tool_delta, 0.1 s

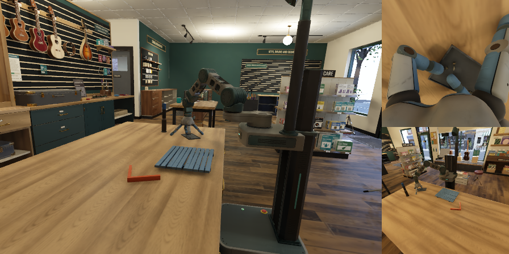R -15 405 1531, 0 100 1, 23 1 -97, 16, tips 0 -18 127, 125 0 137, 0 17 127, -125 0 137. Base. Camera 398, 1 21 98, 100 -4 0

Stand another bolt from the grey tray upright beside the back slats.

R500500512500501500501i499500501m500500500r500500500 B500500500
